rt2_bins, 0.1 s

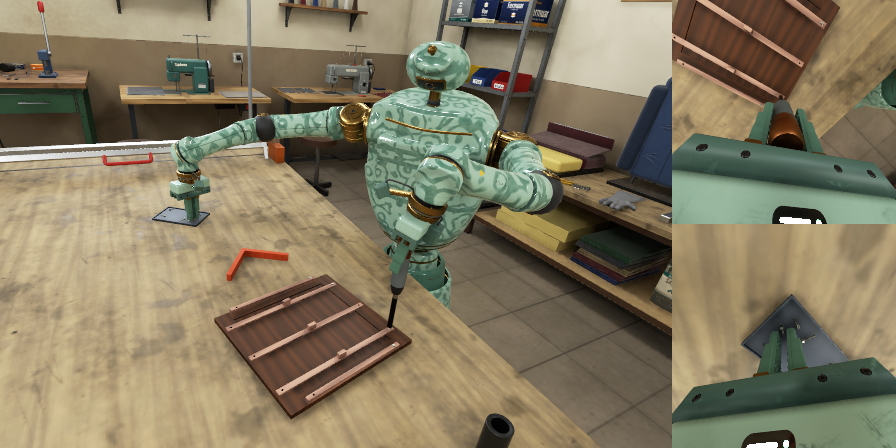R 482 -615 15, 0 0 -100, 97 -23 0, 10. L 639 110 185, -3 -22 -98, -99 10 0, 30. Base. Camera 1309 275 598, -81 -38 -45, -46 89 8

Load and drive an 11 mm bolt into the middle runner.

0 128 128 128 128 128 128 232 127 127 127 128 128 128 254 128 128 128
